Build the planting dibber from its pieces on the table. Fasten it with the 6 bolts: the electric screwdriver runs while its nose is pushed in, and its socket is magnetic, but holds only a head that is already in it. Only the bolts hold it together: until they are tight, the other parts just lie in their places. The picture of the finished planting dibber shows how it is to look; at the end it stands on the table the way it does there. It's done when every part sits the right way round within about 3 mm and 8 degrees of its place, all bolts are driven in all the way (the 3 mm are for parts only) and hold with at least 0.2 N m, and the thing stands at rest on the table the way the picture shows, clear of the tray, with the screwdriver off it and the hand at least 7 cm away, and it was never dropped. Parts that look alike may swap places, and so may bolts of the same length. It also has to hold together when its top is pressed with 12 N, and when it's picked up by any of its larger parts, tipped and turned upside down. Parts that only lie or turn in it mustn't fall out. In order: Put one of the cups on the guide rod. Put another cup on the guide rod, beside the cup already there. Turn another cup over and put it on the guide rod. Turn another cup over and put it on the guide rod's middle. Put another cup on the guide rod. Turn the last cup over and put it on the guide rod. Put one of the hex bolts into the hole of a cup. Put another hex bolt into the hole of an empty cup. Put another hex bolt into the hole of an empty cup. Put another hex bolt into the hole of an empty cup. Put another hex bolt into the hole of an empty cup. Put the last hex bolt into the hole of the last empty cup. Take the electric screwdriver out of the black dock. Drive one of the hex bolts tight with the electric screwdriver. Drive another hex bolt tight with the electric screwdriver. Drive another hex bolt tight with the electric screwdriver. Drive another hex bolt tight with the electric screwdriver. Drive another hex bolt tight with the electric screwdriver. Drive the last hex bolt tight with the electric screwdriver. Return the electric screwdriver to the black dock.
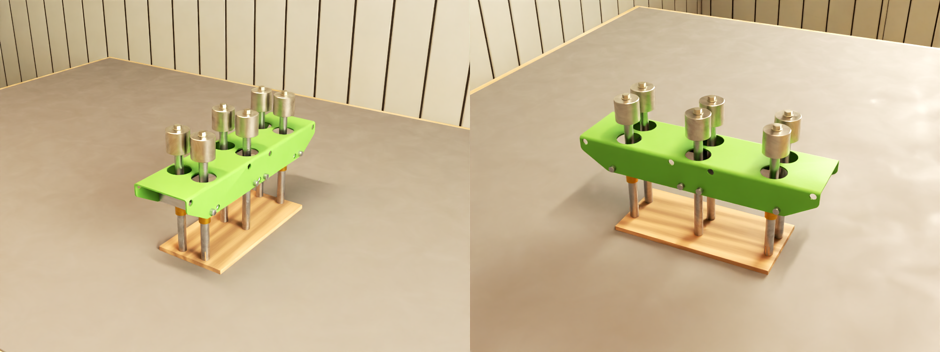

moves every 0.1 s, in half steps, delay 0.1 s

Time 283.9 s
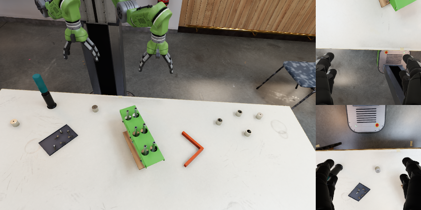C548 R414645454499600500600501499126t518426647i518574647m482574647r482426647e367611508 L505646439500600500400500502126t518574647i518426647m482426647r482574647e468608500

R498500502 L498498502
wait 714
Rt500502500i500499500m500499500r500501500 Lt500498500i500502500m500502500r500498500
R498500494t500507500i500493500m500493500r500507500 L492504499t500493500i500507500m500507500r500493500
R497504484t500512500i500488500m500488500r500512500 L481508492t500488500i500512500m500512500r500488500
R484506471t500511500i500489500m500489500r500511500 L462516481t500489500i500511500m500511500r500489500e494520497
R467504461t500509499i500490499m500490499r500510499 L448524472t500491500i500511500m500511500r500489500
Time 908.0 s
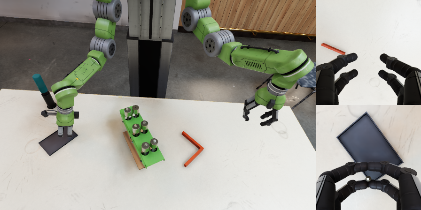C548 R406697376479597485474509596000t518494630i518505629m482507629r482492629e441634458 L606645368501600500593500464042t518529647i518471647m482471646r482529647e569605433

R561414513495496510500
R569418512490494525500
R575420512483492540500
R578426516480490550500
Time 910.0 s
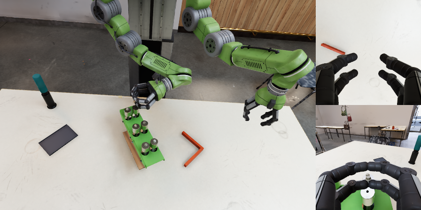C548 R483655391415519451451500587000t518494630i518505629m482507629r482492629e471628460 L606645368501600500593500464042t518529647i518471647m482471646r482529647e569605433

hold
R498500502
hold
hold
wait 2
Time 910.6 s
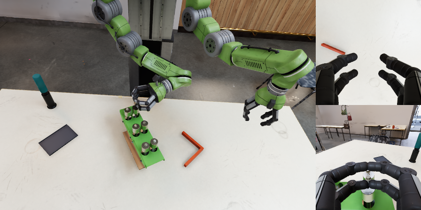C548 R483657390415519451450500587000t518494630i518505629m482507629r482492629e472628460 L606645368501600500593500464042t518529647i518471647m482471646r482529647e569605433

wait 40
R498500500
R498504498
R498506498
R496506500
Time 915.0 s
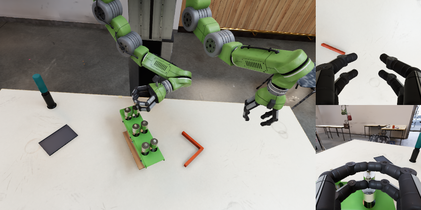C548 R483658390415519451450500587000t518494630i518505629m482507629r482492629e472628459 L606645368501600500593500464042t518529647i518471647m482471646r482529647e569605433

R496504502
R498504502
R498504500
R500502500
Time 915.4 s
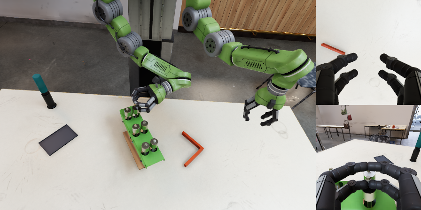C548 R483659390415519451450500587000t518494630i518505629m482507629r482492629e473628459 L606645368501600500593500464042t518529647i518471647m482471646r482529647e569605433

hold
R500500502
R500500504
R498498504
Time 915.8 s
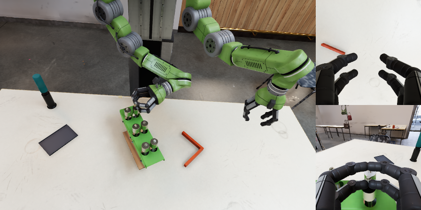C548 R483659389415519451450500587000t518494630i518505629m482507629r482492629e473628459 L606645368501600500593500464042t518529647i518471647m482471646r482529647e569605433

hold
R494498502
hold
R498500502
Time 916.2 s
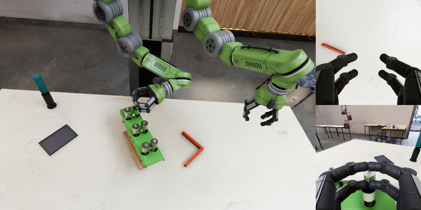C548 R483659390415519451450500587000t518494630i518505629m482507629r482492629e473628459 L606645368501600500593500464042t518529647i518471647m482471646r482529647e569605433

R498502502
R498502502
hold
hold
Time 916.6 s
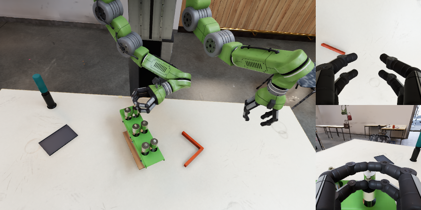C548 R483660390415519451450500587000t518494630i518505629m482507629r482492629e473629459 L606645368501600500593500464042t518529647i518471647m482471646r482529647e569605433

hold
hold
hold
hold
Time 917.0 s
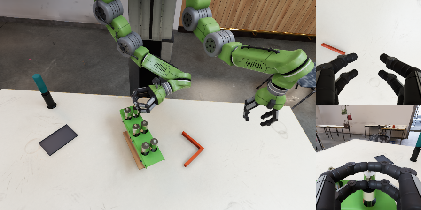C548 R483660390415519451450500587000t518494630i518505629m482507629r482492629e473629459 L606645368501600500593500464042t518529647i518471647m482471646r482529647e569605433

hold
hold
hold
hold
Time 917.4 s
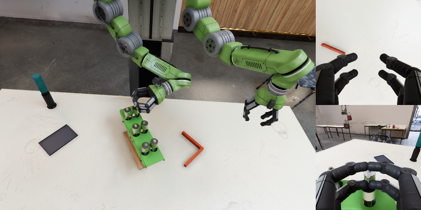C548 R483660390415519451450500587000t518494630i518505629m482507629r482492629e473629459 L606645368501600500593500464042t518529647i518471647m482471646r482529647e569605433

hold
hold
hold
hold
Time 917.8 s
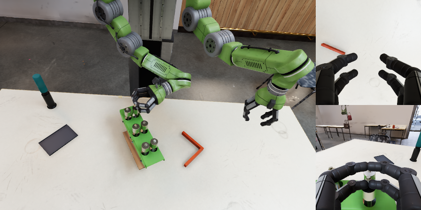C548 R483660390415519451450500587000t518494630i518505629m482507629r482492629e473629459 L606645368501600500593500464042t518529647i518471647m482471646r482529647e569605433

hold
hold
hold
hold
hold
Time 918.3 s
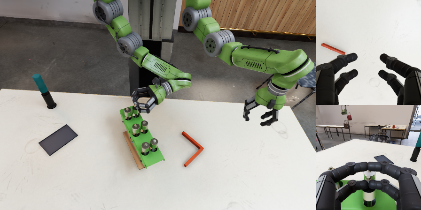C548 R483660390415519451450500587000t518494630i518505629m482507629r482492629e473629459 L606645368501600500593500464042t518529647i518471647m482471646r482529647e569605433

hold
hold
hold
hold
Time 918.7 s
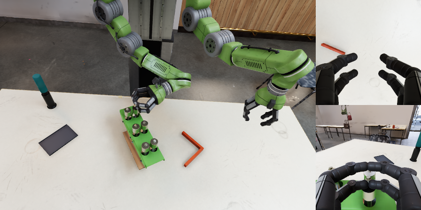C548 R483660390415519451450500587000t518494630i518505629m482507629r482492629e473629459 L606645368501600500593500464042t518529647i518471647m482471646r482529647e569605433

hold
hold
hold
hold
hold
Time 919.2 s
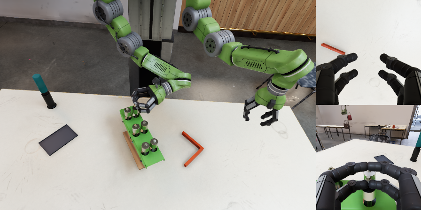C548 R483660390415519451450500587000t518494630i518505629m482507629r482492629e473629459 L606645368501600500593500464042t518529647i518471647m482471646r482529647e569605433

hold
hold
hold
hold
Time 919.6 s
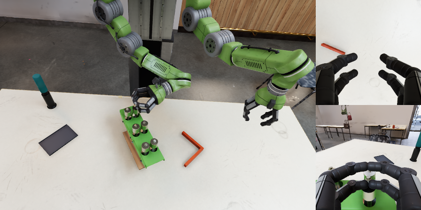C548 R483660390415519451450500587000t518494630i518505629m482507629r482492629e473629459 L606645368501600500593500464042t518529647i518471647m482471646r482529647e569605433

hold
hold
hold
hold
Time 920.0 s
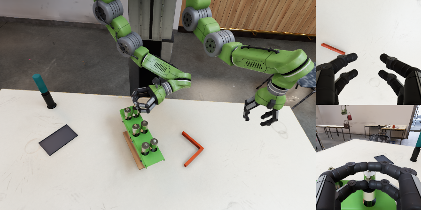C548 R483660390415519451450500587000t518494630i518505629m482507629r482492629e473629459 L606645368501600500593500464042t518529647i518471647m482471646r482529647e569605433

hold
hold
hold
hold
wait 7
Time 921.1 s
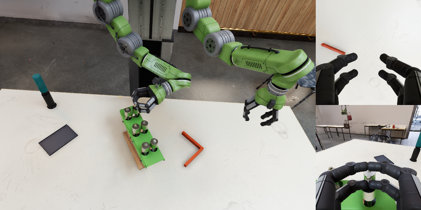C548 R483660390415519451450500587000t518494630i518505629m482507629r482492629e473629459 L606645368501600500593500464042t518529647i518471647m482471646r482529647e569605433

hold
hold
hold
hold
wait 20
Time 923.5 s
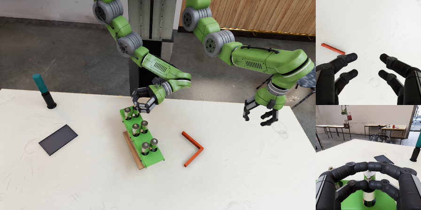C548 R483660390415519451450500587000t518494630i518505629m482507629r482492629e473629459 L606645368501600500593500464042t518529647i518471647m482471646r482529647e569605433

hold
hold
hold
hold
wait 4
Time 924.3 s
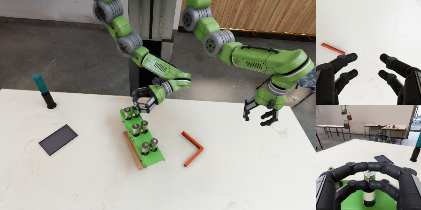C548 R483660390415519451450500587000t518494630i518505629m482507629r482492629e473629459 L606645368501600500593500464042t518529647i518471647m482471646r482529647e569605433

hold
hold
hold
hold
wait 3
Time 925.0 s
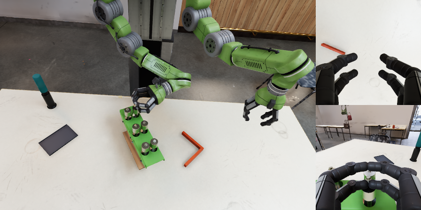C548 R483660390415519451450500587000t518494630i518505629m482507629r482492629e473629459 L606645368501600500593500464042t518529647i518471647m482471646r482529647e569605433

hold
hold
hold
hold
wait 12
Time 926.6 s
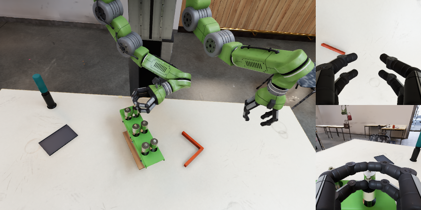C548 R483660390415519451450500587000t518494630i518505629m482507629r482492629e473629459 L606645368501600500593500464042t518529647i518471647m482471646r482529647e569605433

hold
hold
hold
hold
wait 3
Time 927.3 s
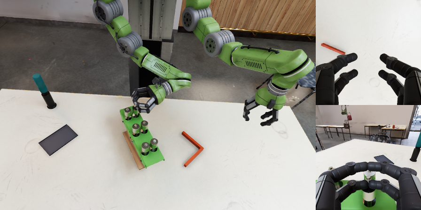C548 R483660390415519451450500587000t518494630i518505629m482507629r482492629e473629459 L606645368501600500593500464042t518529647i518471647m482471646r482529647e569605433

hold
hold
hold
hold
hold
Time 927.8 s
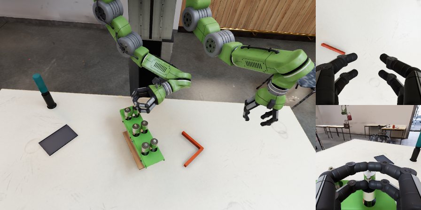C548 R483660390415519451450500587000t518494630i518505629m482507629r482492629e473629459 L606645368501600500593500464042t518529647i518471647m482471646r482529647e569605433

hold
hold
hold
hold
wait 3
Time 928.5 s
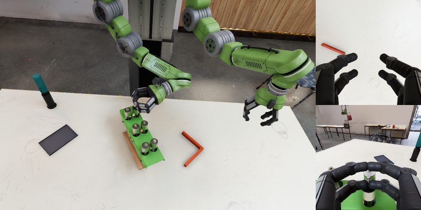C548 R483660390415519451450500587000t518494630i518505629m482507629r482492629e473629459 L606645368501600500593500464042t518529647i518471647m482471646r482529647e569605433

hold
hold
hold
hold
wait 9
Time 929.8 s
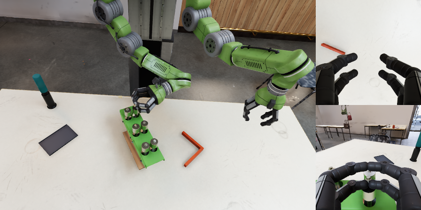C548 R483660390415519451450500587000t518494630i518505629m482507629r482492629e473629459 L606645368501600500593500464042t518529647i518471647m482471646r482529647e569605433

hold
hold
hold
hold
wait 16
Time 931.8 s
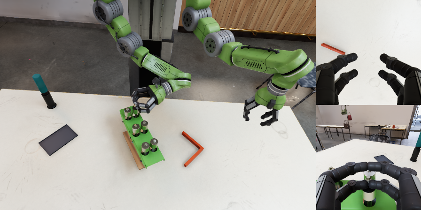C548 R483660390415519451450500587000t518494630i518505629m482507629r482492629e473629459 L606645368501600500593500464042t518529647i518471647m482471646r482529647e569605433

hold
hold
hold
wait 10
Rt500506496i500489493m500489494r500510494
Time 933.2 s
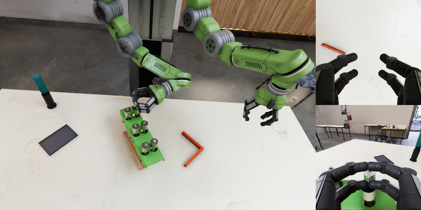C548 R483660390415519451450500587000t518494630i518505629m482507629r482492629e473629459 L606645368501600500593500464042t518529647i518471647m482471646r482529647e569605433

Rt500500498i500497497m500497497r500503497
Rt500492501i500508500m500506500r500495500
Rt500489502i500512501m500510501r500491501
Rm500510502r500490502
Rt500495501m500506502r500494502
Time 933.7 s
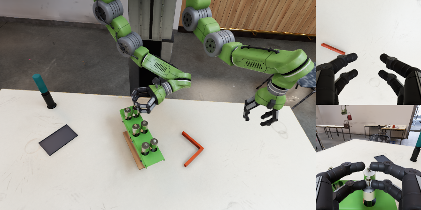C548 R483660390415519451450500587011t518486631i518512630m482513629r482487629e473629459 L606645368501600500593500464042t518529647i518471647m482471646r482529647e569605433

Rm500502501
Rt500500499
R500494504
R506484505
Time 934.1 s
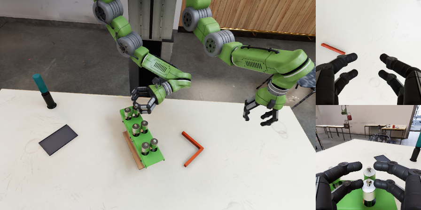C548 R483660390415519451450500587018t518483631i518517630m482517631r482483631e473629459 L606645368501600500593500464042t518529647i518471647m482471646r482529647e569605433

R506474505
R497466508
R477464510
R452462508
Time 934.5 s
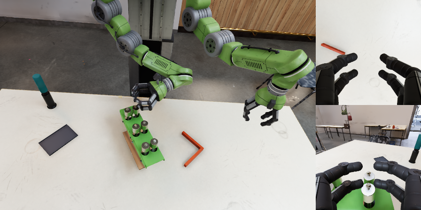C548 R483654391415520451450500587018t518483630i518517630m482517631r482483631e472627460 L606645368501600500593500464042t518529647i518471647m482471646r482529647e569605433

R428468504500500500500
R410482499502500498500
R399496496505502488500
R395504495512502471500
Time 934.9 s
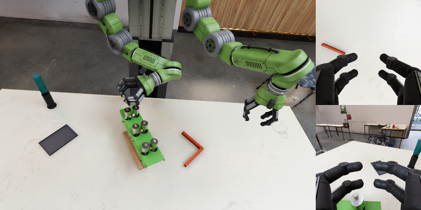C548 R467649391416523451450500587018t518483630i518517630m482517631r482483631e460630466 L606645368501600500593500464042t518529647i518471647m482471646r482529647e569605433

R391510493518502456500
R389520491522504450500
R387530493522504448500
R391536497522504446500
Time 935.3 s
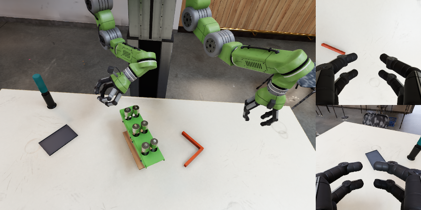C548 R445653389427554459453503588018t518483630i518517630m482517631r482483631e447631475 L606645368501600500593500464042t518529647i518471647m482471646r482529647e569605433

R398540498522506446500
R401546496524506446500
R403552492524506446500
R403558490524506448500
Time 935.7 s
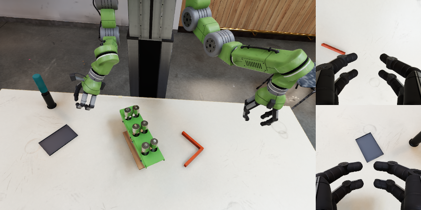C548 R424663389454585474458505591018t518483630i518517630m482517631r482483631e446631479 L606645368501600500593500464042t518529647i518471647m482471646r482529647e569605433

R405560492524506448500
R407558494524508450500
R417550497521506458500
R430538500515504469500
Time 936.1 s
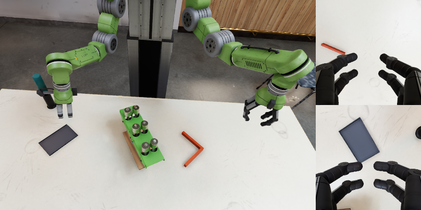C548 R405676387488599492465503594018t518483630i518517630m482517631r482483631e443630464 L606645368501600500593500464042t518529647i518471647m482471646r482529647e569605433

R444528503510504481500
R462518503505502492500
R478508504
R492502503
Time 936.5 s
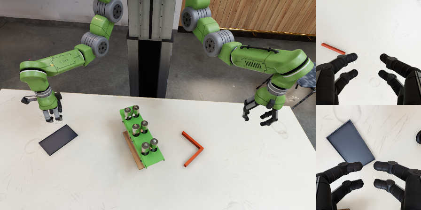C548 R395682387501600499467501594018t518483630i518517630m482517631r482483631e434628453 L605645368501600500593499464042t518529647i518471647m482471646r482529647e569605433

hold
hold
hold
hold
hold
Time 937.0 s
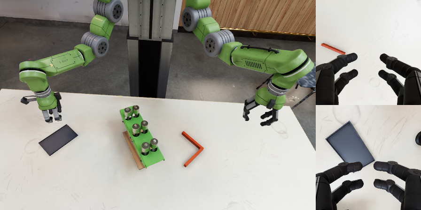C548 R394682387500600499467501594018t518483630i518517630m482517631r482483631e434628453 L606645368501600500593500464042t518529647i518471647m482471646r482529647e569605433

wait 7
Rt500495505i500506505m500505505r500495505
Rt500481514i500522515m500522515r500479515
Rt500461517i500542517m500542517r500458517
Rt500454511i500548511m500548510r500452510
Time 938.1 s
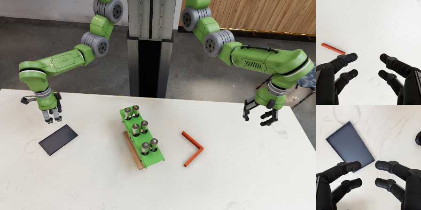C548 R394682387500600499467501594031t518477637i518524637m482523637r482477637e434628453 L606645368501600500593500464042t518529647i518471647m482471646r482529647e569605433

Ri500532502m500532502r500467502
Rt500480498i500519498m500519498r500481498
Rt500491498r500492498
hold
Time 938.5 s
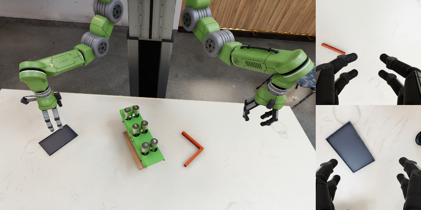C548 R394682387500600499467501594123t518431648i518569648m482569648r482430648e434628453 L606645368501600500593500464042t518529647i518471647m482471646r482529647e569605433

hold
hold
hold
hold
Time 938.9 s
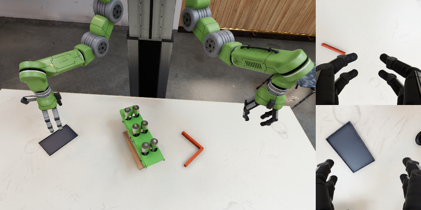C548 R394682387500600499467501594126t518426646i518574647m482574647r482426646e434628453 L606645368501600500593500464042t518529647i518471647m482471646r482529647e569605433

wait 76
R497496506t500506500i500495500m500495500r500505500 L494500504
R491490513t500511500i500489500m500489500r500511500 L484504505498502502500
R486478521t500512500i500489500m500489500r500512500 L473512508497502508500
R480462530t500510500i500490499m500490499r500511500 L459520513491502517500e488506527
R477446534t500507500i500490499m500490499r500511500e495484508 L447522516484502527500
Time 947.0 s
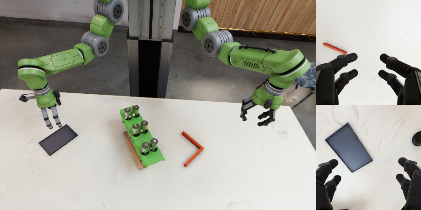C548 R393680389500600499467501594112t518436647i518564647m482564647r482436647e434628454 L603647369498600499593501463042t518529647i518471647m482471646r482529647e567606435

R475430536t500505500i500489500m500489500r500512500 L441526519475504540500
R473422542t500505500i500488500m500488500r500511500 L438532521472506548500
R468414547t500506500i500488500m500488500r500511500 L435526517468506551500
R464414551t500507500i500488500m500488500r500512500e491442509 L431528516466506553500
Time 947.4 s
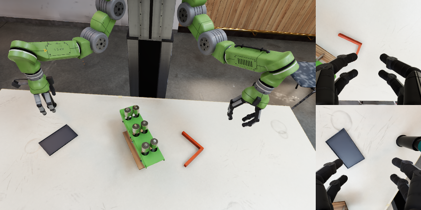C548 R387666397500600498467502594091t518444647i518552647m482551647r482449647e433623457 L590652372472595485589519459042t518529647i518471647m482471646r482529647e565610445

R460420551t500508500i500488500m500488500r500512500e491426511 L429530518466506553500e486534547
R458428552t500508500i500490500m500490500r500510500e491424513 L429534518466506553500
R460440555t500509500i500495500m500495500r500505500 L429538518466504553500e481542540
R460452555t500509500i500496500m500497500r500503500e491456513 L431536518466502551500
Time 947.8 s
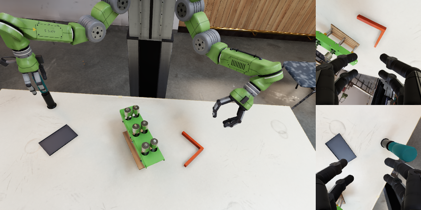C548 R379649408500600498467502594068t518454647i518538647m482537647r482463647e431610460 L573658374439572466575539448042t518529647i518471647m482471646r482529647e562616455

R462474555t500510500i500498500m500498500 L429538518464502551500e480550528
R464490551t500503500i500492499m500492499r500508499 L431534514464502549500
R468518547t500508499i500485497m500484497r500516497 L431534514466502549500
R473528536t500502500i500501500m500501500r500499500 L435526509470502545500e494524500
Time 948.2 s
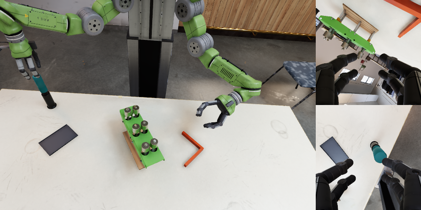C548 R371643419500600499467502594053t518464647i518533647m482533647r482466647e430605463 L558665377418535454557549435042t518529647i518471647m482471646r482529647e558625461

R484542527e503518508 L437528509475500536500
R493550517r500491501 L447522508482500524500
R501562508 L462514507491500513500
R502574506500500500500m500501500r500499500 L479510508
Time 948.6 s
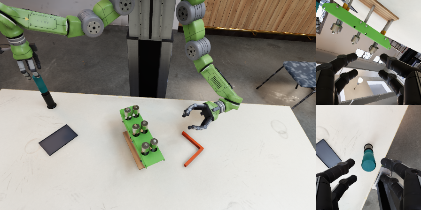C548 R367651425501600499467501594050t518467647i518533646m482533646r482467646e430609464 L544670378413503451544550425042t518529647i518471647m482471646r482529647e556630461

R502586504
R502584502 L498500502
R500572502e506538505
R500554502 Le500500500
